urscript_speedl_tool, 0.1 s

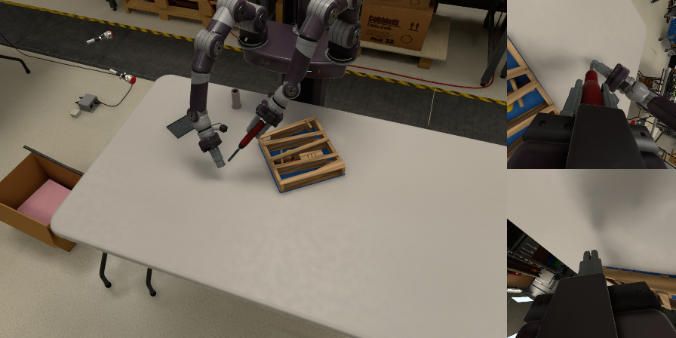R -186 1301 1059, 37 74 -57, 27 50 82, 2. L -45 1155 1095, -63 73 -24, -77 -58 26, 34. Base. Camera 1372, -3 78 62, 100 4 0

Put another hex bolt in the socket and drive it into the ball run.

speedl(in_tool([-0.041, -0.007, -0.005, 0.00, 0.00, 0.00]), a=5) # right
rq_move(255) # right
speedl(in_tool([0.000, 0.000, 0.000, 0.00, 0.00, 0.00]), a=5) # left
rq_move(188) # left
set_base([0.000, 0.000, 0.00])
